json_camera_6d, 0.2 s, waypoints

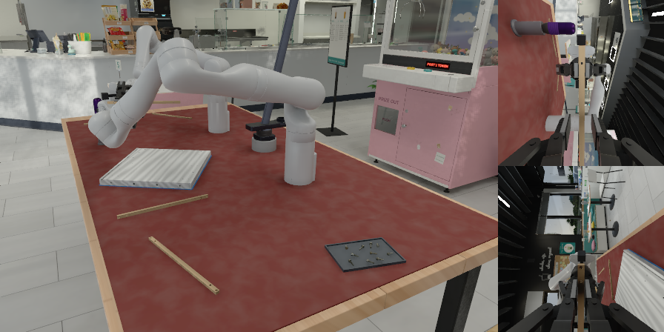R -476 -237 1365, 4 37 -93, -1 93 37, 9. L -402 -214 1312, -5 -37 93, 0 -93 -37, 30. Camera 489, 0 -93 -36
{"right": {"position": [-0.476, -0.237, 1.365], "rotation": [-0.999, 0.008, -0.043, -0.008, 0.930, 0.367], "gripper": 0.009}, "left": {"position": [-0.402, -0.214, 1.312], "rotation": [-0.999, 0.013, -0.046, 0.005, -0.928, -0.372], "gripper": 0.030}}

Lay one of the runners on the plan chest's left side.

{"right": {"position": [-0.476, -0.237, 1.365], "rotation": [-0.999, 0.008, -0.042, -0.008, 0.930, 0.367], "gripper": 0.000}, "left": {"position": [-0.402, -0.218, 1.319], "rotation": [-0.999, 0.013, -0.047, 0.006, -0.928, -0.371], "gripper": 0.030}}
